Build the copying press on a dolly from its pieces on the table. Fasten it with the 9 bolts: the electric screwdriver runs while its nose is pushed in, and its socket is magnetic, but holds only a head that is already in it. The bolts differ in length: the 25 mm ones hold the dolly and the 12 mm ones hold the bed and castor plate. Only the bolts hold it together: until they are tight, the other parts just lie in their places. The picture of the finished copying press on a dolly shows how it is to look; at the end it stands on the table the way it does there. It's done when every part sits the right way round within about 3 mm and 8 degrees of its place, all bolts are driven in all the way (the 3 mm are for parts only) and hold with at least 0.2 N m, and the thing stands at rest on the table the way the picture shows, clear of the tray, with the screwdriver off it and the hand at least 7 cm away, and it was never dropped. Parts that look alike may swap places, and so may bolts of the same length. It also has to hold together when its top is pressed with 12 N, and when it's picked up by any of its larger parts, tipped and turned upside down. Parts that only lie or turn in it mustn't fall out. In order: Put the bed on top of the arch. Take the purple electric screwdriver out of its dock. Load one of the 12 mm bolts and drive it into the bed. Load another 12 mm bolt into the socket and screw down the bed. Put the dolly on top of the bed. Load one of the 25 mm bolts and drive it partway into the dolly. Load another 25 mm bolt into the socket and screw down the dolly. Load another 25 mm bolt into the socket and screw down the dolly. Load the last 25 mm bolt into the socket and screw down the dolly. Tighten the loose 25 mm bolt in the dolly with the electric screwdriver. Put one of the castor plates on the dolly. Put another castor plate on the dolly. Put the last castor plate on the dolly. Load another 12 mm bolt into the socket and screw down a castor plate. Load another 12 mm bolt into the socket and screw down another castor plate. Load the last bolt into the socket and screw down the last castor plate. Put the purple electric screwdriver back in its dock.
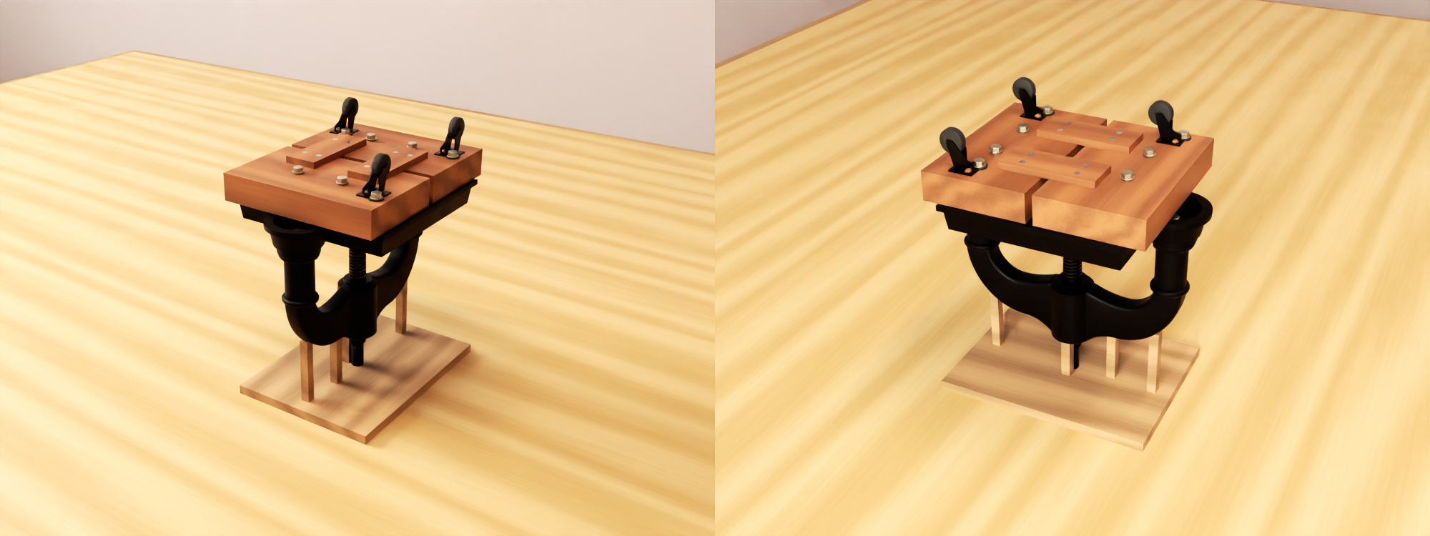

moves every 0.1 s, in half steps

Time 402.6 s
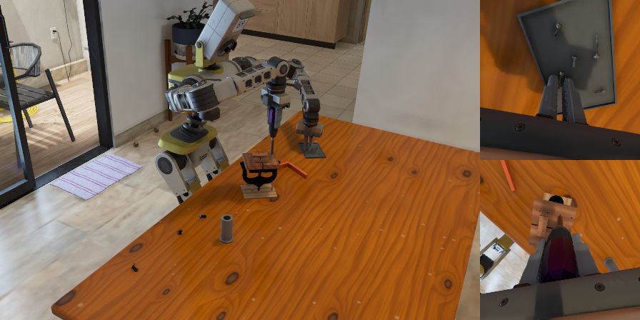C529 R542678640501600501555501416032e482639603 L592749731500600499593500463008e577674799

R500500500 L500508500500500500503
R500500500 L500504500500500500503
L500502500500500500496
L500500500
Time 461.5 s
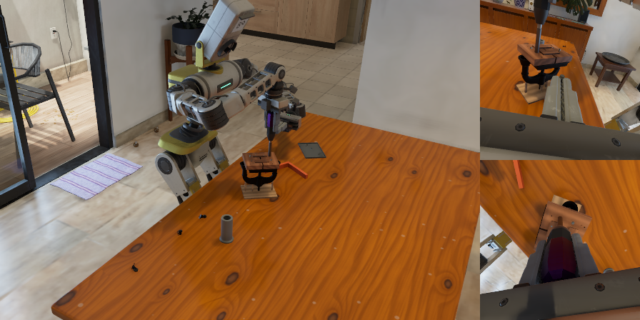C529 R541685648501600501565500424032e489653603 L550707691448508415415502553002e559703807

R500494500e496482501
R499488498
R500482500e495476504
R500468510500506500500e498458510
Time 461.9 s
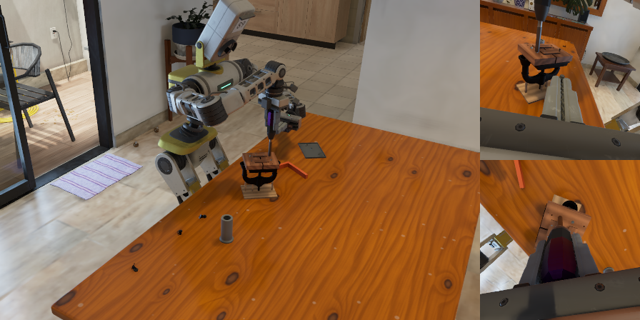C529 R541683648500600501565501424032e488649603 L550707691448508415415502553002e559703807

R503464523499516498500e503448516
R509464542499528498500e513446525
R513466559500540500500
R515470578500554500500
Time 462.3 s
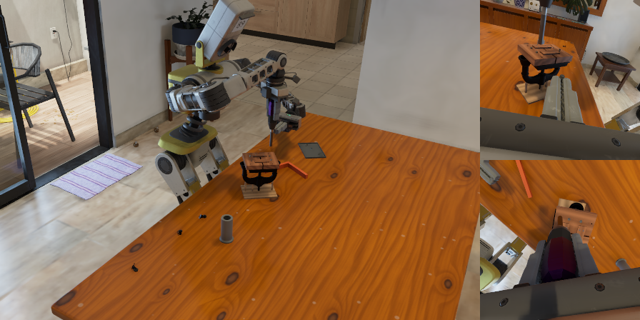C529 R543676656501600501548500413032e491638608 L550707691448508415415502553002e559703807

R517474590500564500500
R516476595500568500500e544450562
R516478595500568500500
R515484591502562499500
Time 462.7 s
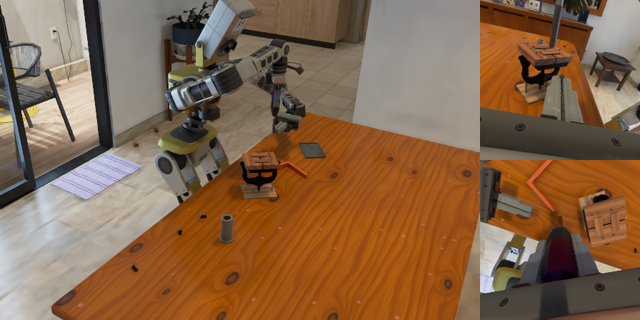C529 R546671677500600500501500400032e501628622 L550707691448508415415502553002e559702807

R514492579502556499500
R511500561500544500500
R509504542500530500500
R503508523500516500500
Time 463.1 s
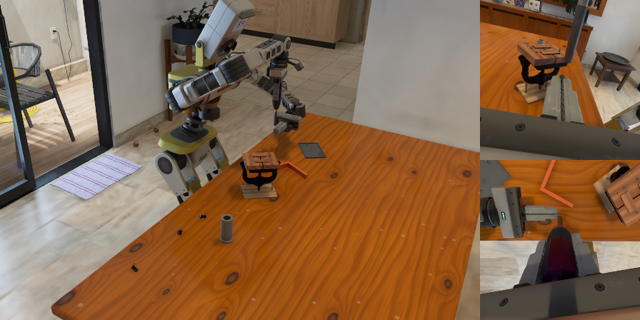C529 R549671691500600500469500405032e506623633 L550707691448508415415502553002e559702807

R502508509
R500506500
hold
hold
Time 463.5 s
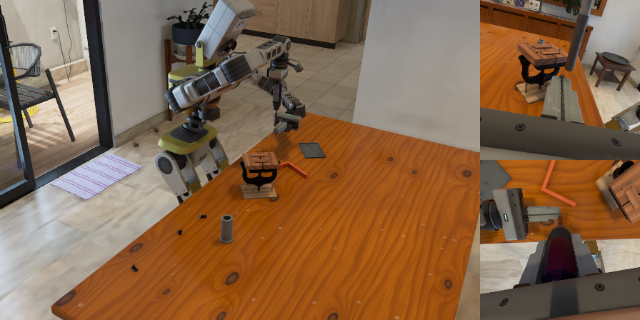C529 R549672692500600500467500406032e507624633 L550707691448508415415502553002e559702807

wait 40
R503500500
R507504499
R510508500
R506508501
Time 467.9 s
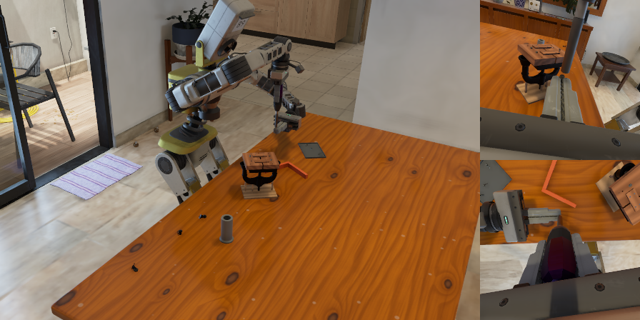C529 R550673691500600500467500406032e508624633 L550707691448508415415502553002e559702807

R501506502
R500504500
R500502500502494499500
R500502500502480499500
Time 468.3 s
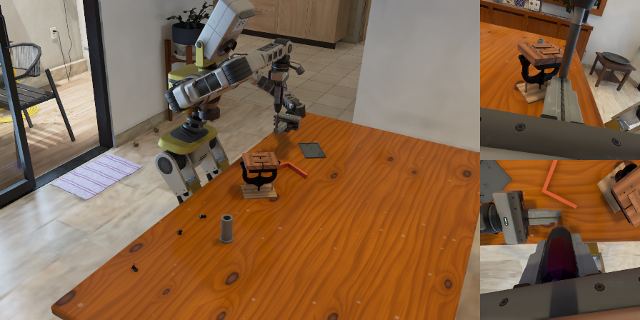C529 R550675691501600501468501405032e508625633 L550707691448508415415502553002e559702807

R500500500500468500500
R500500500500464500500
R500500500500464500500
R500500500500464500500
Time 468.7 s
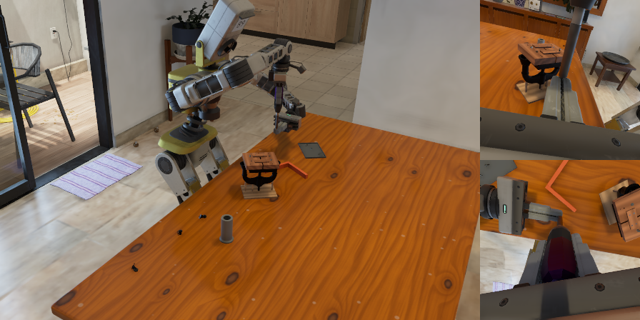C529 R550675691501600501493501400032e509627632 L550707691448509415415502553002e559702807

R500500500500464500500
R498500501500464500500
R498500501500464500500
R500500500500464500500
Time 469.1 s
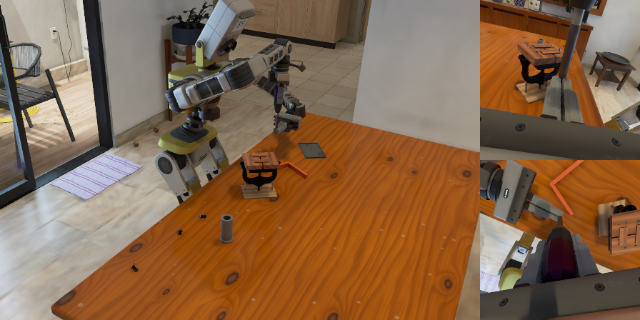C529 R550675691501600500520500402032e510629632 L550707691448508415415502553002e559702807

R500500500500464500500
R500500500500464500500
R500500500500464500500
R500500500500464500500
